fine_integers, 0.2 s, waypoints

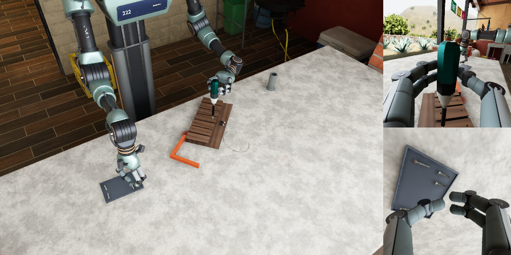R 601 -338 47, 18 -12 -98, 89 44 11, 6, tips 0 -12 129, 12 11 131, -12 11 131. L 460 143 192, 49 -87 6, -87 -49 1, 27, tips 0 23 145, 12 -21 146, -12 -21 146. Base. Camera 1252 -496 964, -59 39 -70, 55 84 0
60108,-33831,4707,15510,24782,-75,601,0,-1190,12939,1151,1120,13079,-1151,1122,13082,45966,14347,19190,15221,-8728,16132,2669,0,2282,14488,1151,-2065,14646,-1152,-2129,14584,0,0,0

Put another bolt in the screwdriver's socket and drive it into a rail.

60098,-33836,4706,15510,24781,-74,562,0,-1195,12931,1152,1130,13073,-1152,1132,13075,46066,14360,18796,15206,-8717,16139,1204,0,-350,13365,1151,296,13671,-1152,28,13705,0,-2,-1
